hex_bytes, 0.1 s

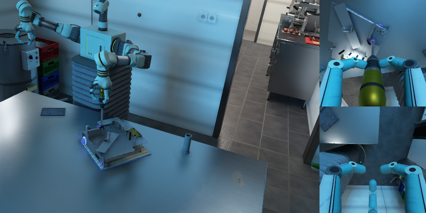R -819 677 2048, 0 100 0, -65 0 76, 36, tips 0 -26 133, 23 13 133, -22 13 133. L -222 767 1495, 1 100 0, -100 1 2, 28, tips 0 22 132, 17 -12 132, -21 -9 132. Base. Camera 1025, 5 46 89, 99 -11 0

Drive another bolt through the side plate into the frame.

800800800800800800BF18008008008008008008008008007F37FD83E800800800E7C800800800800800800800800800800800800
